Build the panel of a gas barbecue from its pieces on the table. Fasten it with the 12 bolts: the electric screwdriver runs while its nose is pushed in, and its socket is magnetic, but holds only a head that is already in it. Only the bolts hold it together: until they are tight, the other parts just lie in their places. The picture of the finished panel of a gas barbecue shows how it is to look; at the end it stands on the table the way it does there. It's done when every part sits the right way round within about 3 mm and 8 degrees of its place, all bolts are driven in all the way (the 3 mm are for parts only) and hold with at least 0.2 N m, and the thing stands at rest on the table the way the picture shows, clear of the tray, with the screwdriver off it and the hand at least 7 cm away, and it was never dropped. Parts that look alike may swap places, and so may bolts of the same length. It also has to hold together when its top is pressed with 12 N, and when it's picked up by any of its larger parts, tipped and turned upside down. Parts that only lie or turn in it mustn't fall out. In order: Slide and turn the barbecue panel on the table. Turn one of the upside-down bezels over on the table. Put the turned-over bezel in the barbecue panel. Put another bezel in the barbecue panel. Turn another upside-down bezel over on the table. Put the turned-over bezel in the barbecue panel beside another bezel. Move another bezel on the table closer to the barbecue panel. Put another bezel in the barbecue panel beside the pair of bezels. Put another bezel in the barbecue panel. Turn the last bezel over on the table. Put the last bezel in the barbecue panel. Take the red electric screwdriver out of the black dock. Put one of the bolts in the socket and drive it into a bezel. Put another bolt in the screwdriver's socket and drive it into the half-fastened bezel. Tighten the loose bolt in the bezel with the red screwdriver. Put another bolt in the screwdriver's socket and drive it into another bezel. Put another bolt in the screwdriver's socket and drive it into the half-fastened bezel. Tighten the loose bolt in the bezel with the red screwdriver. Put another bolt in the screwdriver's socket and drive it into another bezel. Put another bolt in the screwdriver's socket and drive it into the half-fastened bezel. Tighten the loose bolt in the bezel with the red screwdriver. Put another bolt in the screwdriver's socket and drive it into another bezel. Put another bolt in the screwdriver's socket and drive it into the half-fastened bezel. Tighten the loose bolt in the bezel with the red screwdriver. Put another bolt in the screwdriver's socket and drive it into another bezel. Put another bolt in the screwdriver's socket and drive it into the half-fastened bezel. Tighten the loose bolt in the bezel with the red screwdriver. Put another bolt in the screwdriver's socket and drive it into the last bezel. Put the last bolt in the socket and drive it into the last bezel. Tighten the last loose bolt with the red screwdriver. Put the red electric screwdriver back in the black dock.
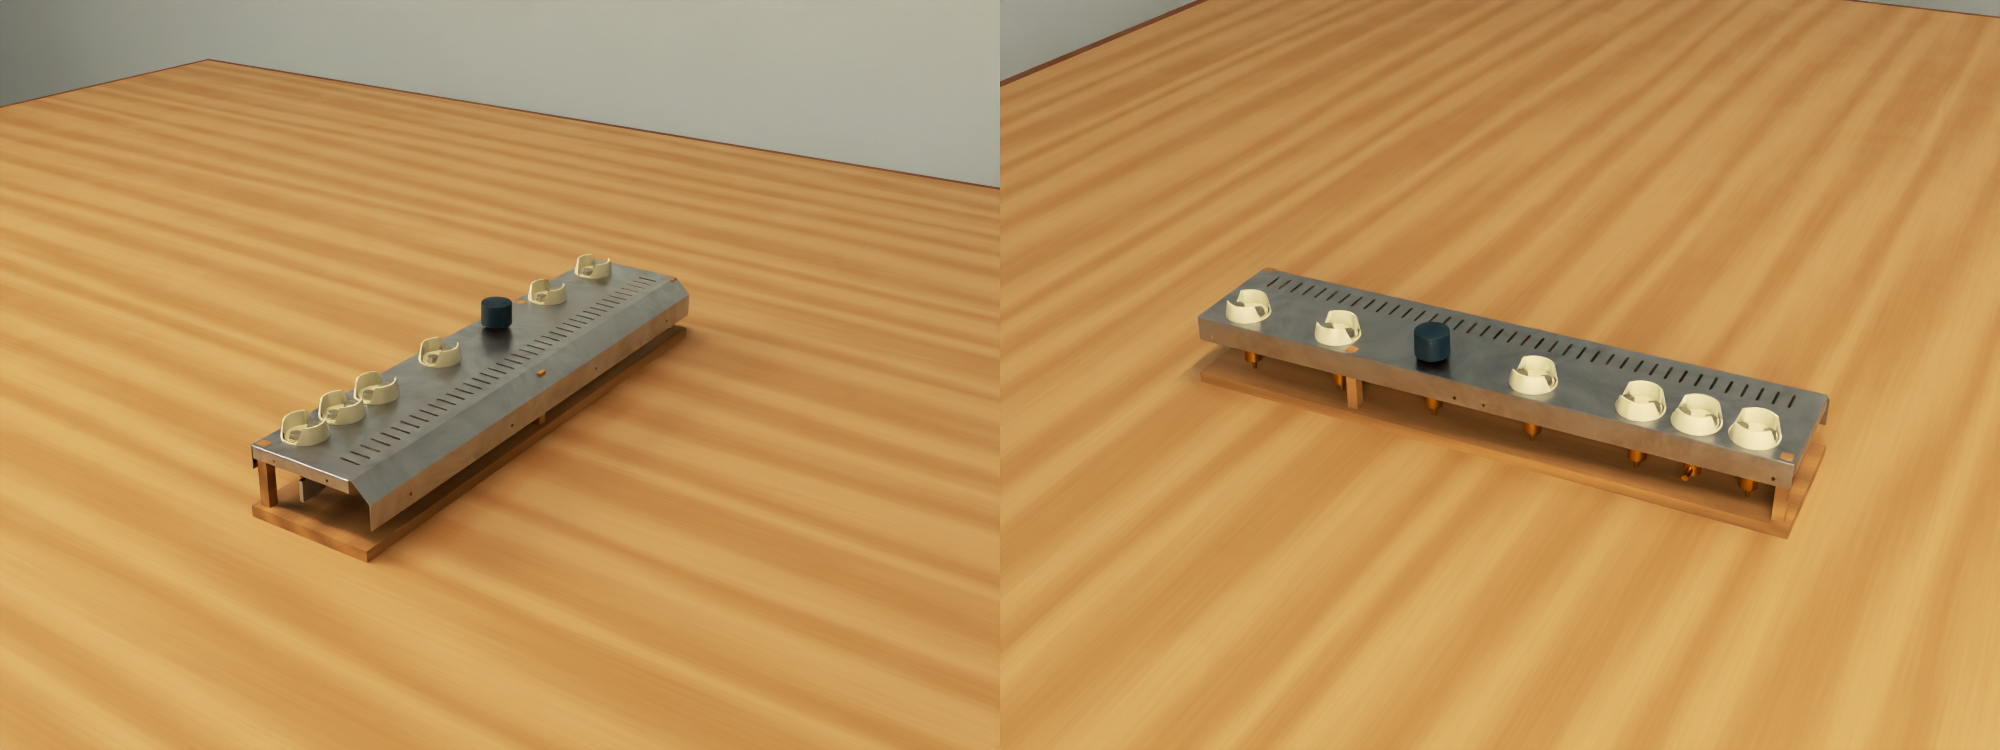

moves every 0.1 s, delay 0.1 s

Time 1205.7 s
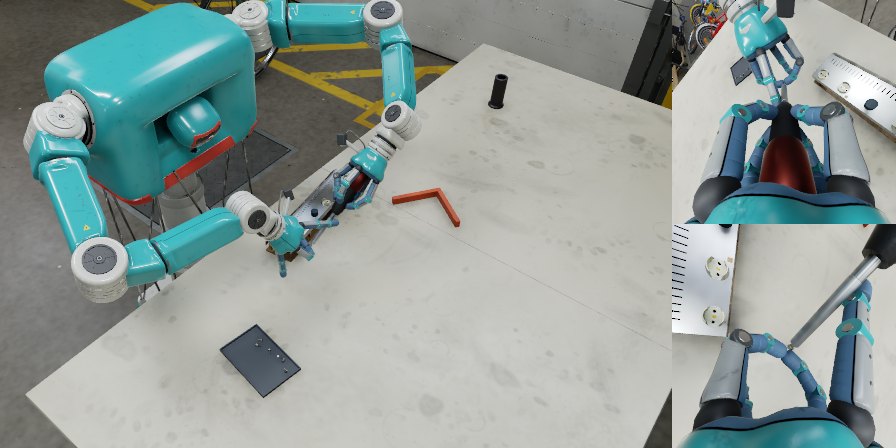C544 R489753489554579529547500412000t500494609i583500619m500506609r417500619e400708433 L508731505442563449427486567022t500519621i518500621m500483621r482500621e531675601

L496501498t499479487i471505479m496527481r533504475
L496502498t499479487i471505479m496527481r533504475
L496502498t499479487i471505479m496527481r533504476
Lt499479488i471505480m496527481r532504477
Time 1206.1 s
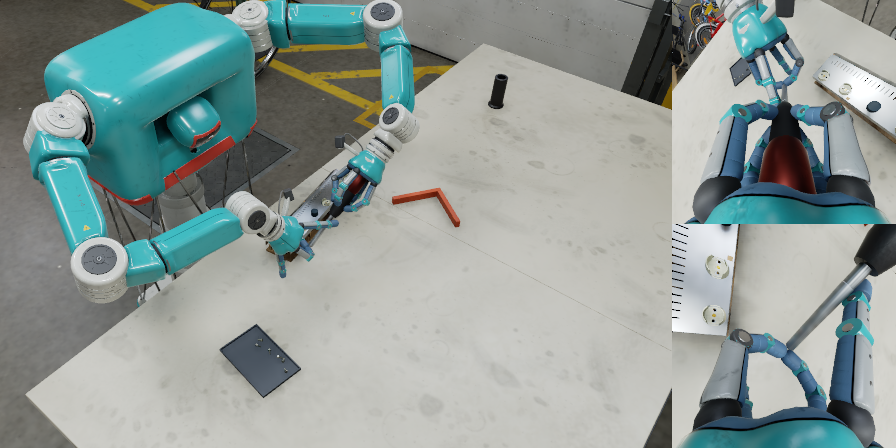C544 R489753489554579529547500412000t500494609i583500619m500506609r417500619e400708433 L507732504442564449427486567022t500519621i518500621m500483621r482500621e531676600

Rm500489490 L497500499t499479488i471505480m496527481r532504477
L498499499505494505500t499479487i471505479m496527481r533504476
L498499499517481515500t499479487i471505479m496527481r533504476
L498498499526471523500t499479487i471505479m496527481r533504476
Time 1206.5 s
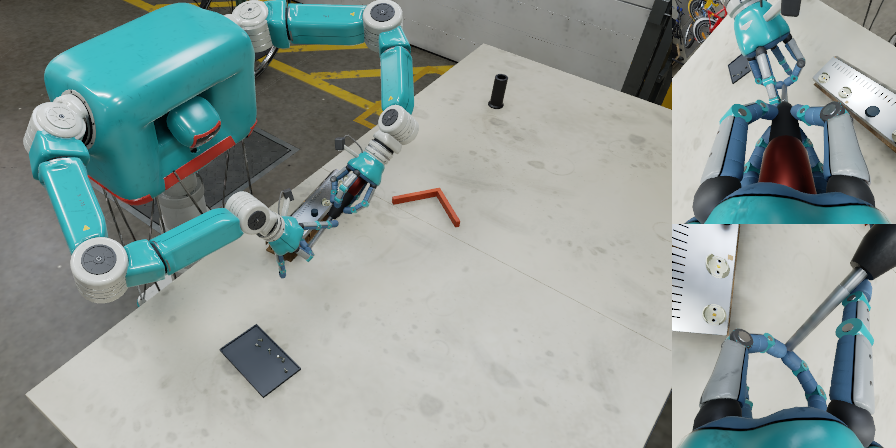C544 R489753489554579529547500412000t500494609i583500619m500506609r417500619e400708433 L507733504442564449423478560022t500519621i518500621m500483621r482500621e531676599

L498498499529467526500t499479487i471505479m496527481r533504476e498484493
Re501500501 L499498500529467526500t499479488i471505480m496527481r532504477
Rt500506496 L499498500529467526500t499479488i471505480m496527481r533504477e497484492
L498501500524473521500t499479487i471505479m496527481r533504476
